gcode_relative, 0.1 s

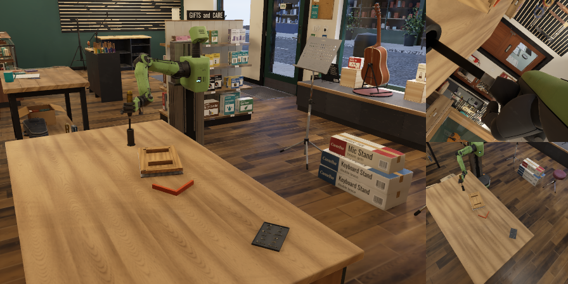R 517 -733 217, -3 -100 1, 100 -3 0, 0, tips 35 62 104, 20 37 69, 5 36 69, -9 33 63. Base. Camera 2474 -1293 750, -81 48 -34, 51 86 1

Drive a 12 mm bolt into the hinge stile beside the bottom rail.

G91 G1 X0.2 Y0.3 Z6.5
M100 (base) -0.1 0.0 -0.1
